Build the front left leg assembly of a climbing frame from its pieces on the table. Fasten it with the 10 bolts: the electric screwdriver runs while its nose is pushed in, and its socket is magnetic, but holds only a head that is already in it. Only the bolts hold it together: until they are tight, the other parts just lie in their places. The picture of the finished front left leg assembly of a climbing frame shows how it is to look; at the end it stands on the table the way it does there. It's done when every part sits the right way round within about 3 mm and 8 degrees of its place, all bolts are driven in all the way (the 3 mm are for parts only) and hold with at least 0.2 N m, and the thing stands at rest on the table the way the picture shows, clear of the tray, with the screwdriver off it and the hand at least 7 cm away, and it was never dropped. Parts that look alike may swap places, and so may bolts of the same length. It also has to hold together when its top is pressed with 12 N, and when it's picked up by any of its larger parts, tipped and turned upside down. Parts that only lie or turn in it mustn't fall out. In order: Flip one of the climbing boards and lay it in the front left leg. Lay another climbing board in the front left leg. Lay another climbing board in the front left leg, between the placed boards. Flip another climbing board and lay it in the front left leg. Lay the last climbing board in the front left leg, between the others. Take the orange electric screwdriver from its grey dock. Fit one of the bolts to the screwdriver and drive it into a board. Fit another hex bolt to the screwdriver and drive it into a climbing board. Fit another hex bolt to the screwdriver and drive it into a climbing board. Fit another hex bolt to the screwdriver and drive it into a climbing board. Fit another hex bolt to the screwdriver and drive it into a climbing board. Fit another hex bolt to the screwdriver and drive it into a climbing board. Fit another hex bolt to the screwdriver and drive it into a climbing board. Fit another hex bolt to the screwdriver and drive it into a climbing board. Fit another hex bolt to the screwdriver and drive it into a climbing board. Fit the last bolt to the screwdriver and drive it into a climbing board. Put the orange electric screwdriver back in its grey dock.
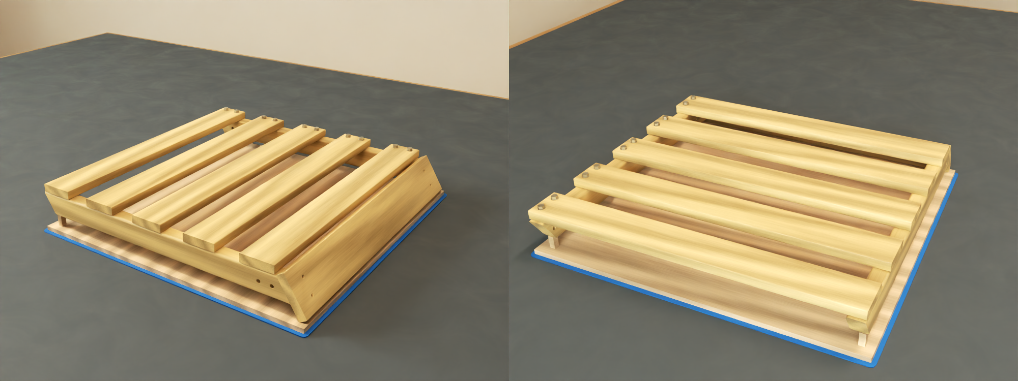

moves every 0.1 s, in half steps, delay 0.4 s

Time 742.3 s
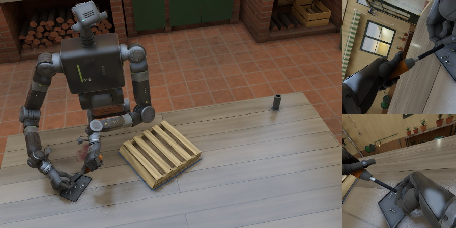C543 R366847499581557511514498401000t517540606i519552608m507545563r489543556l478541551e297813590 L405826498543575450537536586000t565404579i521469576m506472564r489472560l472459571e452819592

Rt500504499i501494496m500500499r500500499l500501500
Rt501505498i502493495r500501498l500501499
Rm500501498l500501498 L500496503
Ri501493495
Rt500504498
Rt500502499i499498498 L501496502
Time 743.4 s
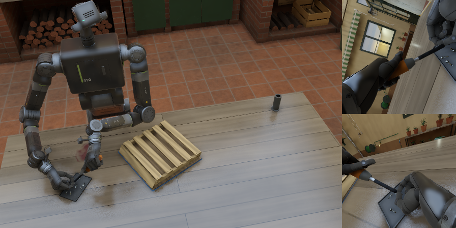C543 R366847499581557511514498401000t517539607i520552607m507545564r490543557l478542551e297813590 L405825498543575450537536586000t565404579i521469576m506472564r489472559l472459571e452819592

Ri499506500m500500505r500498503l500500502 L566422499505498481500
Rt500498500i497504500m500500506r500499503l501498503 L572416497506498475500
R501498502498498501500i498502500m500500506r500497504l501499503 L579420493506498469500e544470459
R501498502496496501500i498500500m499500505r500499506l501497504 L589430493507500467500
R501496502487490506500i499500500l501498503 L602444493507498467500
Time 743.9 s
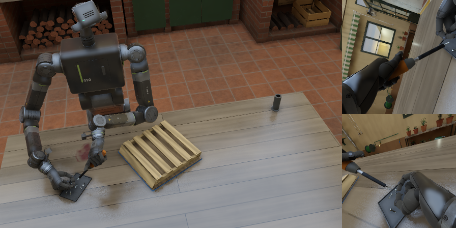C543 R366847499581557511514498401000t517535606i522557608m507544565r490542557l478542552e298813590 L413816499547573451539533586000t565404579i521469576m506472564r489472559l472459571e456818591

R501496502478482510500i499500500l501499503 L610458494507498467500
R503496503464472516500m500500501r500501502 L613466494508498465500
R503496503455462521500r500500501 L615468493507500464500
R503496503452456523500l500500501 L616472494505500465500e586462511
R501494504452452523500 L619480495505498465500
